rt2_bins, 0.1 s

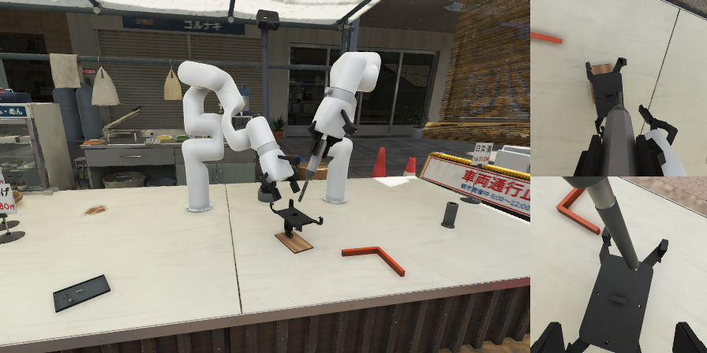R 385 -12 176, 45 33 -83, 55 -83 -3, 89. L 448 70 340, 1 -31 -95, 22 -93 30, 30. Camera 1206 -245 491, -94 18 -29, 18 98 2

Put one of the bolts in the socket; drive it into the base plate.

0 125 130 125 127 126 115 0 130 122 126 141 127 127 255
